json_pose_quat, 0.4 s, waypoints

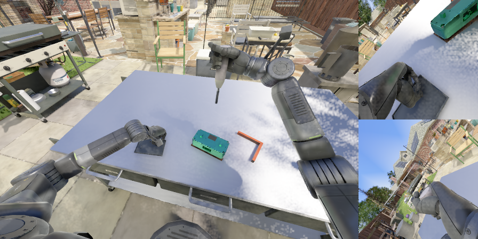R 569 48 445, -38 92 9, 92 38 3, 0, tips 37 65 102, 19 34 74, 5 33 74, -9 28 70, -21 27 69. L 485 228 5, 0 1 -100, -94 33 0, 0, tips 17 -41 106, 19 -54 108, 6 -44 67, -10 -42 60, -22 -41 55. Base. Head 14 41. Camera 106 21 599, 68 18 -71, 24 -97 -1
{"right": {"position": [0.569, 0.048, 0.445], "rotation": [0.610, -0.366, -0.566, -0.417], "gripper": 0.000, "thumb": [0.037, 0.065, 0.102], "index": [0.019, 0.034, 0.074], "middle": [0.005, 0.033, 0.074], "ring": [-0.009, 0.028, 0.070], "little": [-0.021, 0.027, 0.069]}, "left": {"position": [0.485, 0.228, 0.005], "rotation": [0.003, -0.580, 0.815, 0.002], "gripper": 0.000, "thumb": [0.017, -0.041, 0.106], "index": [0.019, -0.054, 0.108], "middle": [0.006, -0.044, 0.067], "ring": [-0.010, -0.042, 0.060], "little": [-0.022, -0.041, 0.055]}, "base": [0.000, 0.000, 0.000], "head": [0.243, 0.723]}

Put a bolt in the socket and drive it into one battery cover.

{"right": {"rotation": [0.609, -0.368, -0.565, -0.417], "thumb": [0.034, 0.074, 0.097], "index": [0.020, 0.045, 0.053], "middle": [0.004, 0.042, 0.053], "ring": [-0.011, 0.042, 0.048], "little": [-0.022, 0.038, 0.046]}, "left": {"position": [0.485, 0.228, 0.020], "rotation": [0.005, -0.580, 0.815, -0.001], "gripper": 0.001, "thumb": [0.017, -0.042, 0.106], "index": [0.019, -0.052, 0.107], "middle": [0.006, -0.043, 0.068], "ring": [-0.010, -0.042, 0.061], "little": [-0.021, -0.041, 0.055]}, "head": [0.240, 0.724]}
